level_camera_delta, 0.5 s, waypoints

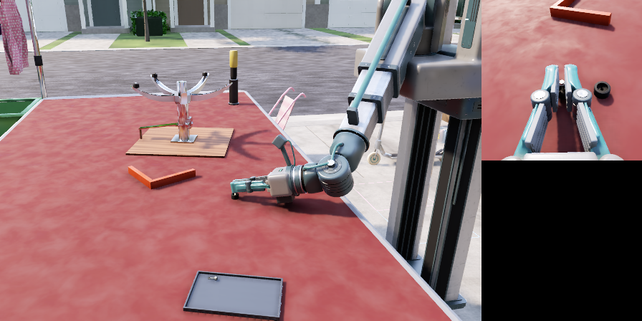R -5 423 924, -92 24 31, 33 9 94, 6. Base. Camera 456, 0 36 93, 100 0 0

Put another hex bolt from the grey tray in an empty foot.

R498505501500500500494
